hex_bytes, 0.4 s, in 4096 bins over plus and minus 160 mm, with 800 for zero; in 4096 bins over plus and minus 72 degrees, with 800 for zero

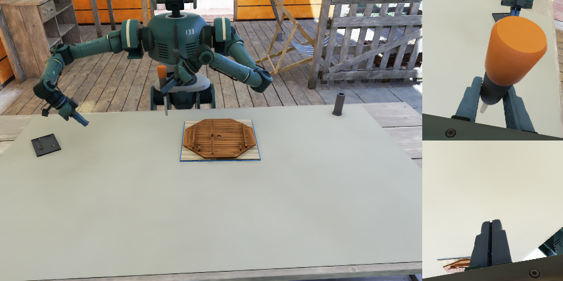R -555 701 1205, 51 84 18, -34 0 94, 2. L -195 537 1190, -79 61 -10, -13 0 99, 29. Base. Camera 793, -1 55 83, 100 1 0

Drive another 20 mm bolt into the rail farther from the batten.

4576899E488E66B8AAFF08FE76D8818508057BBFFB800800800
